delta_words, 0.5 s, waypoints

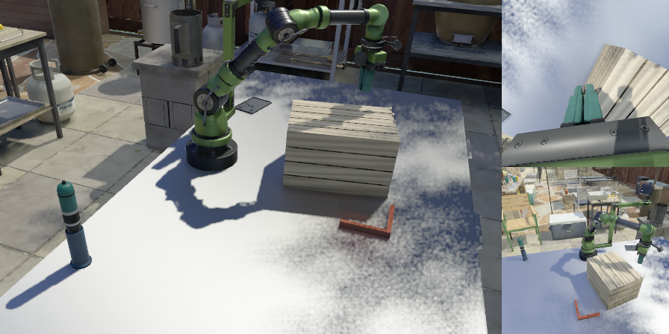R 380 506 1360, 0 100 0, 44 0 -90, 6. Camera 745, 2 51 86, 100 -3 0

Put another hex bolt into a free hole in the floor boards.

R right 17 down 1 near 137 cw 26 close 6
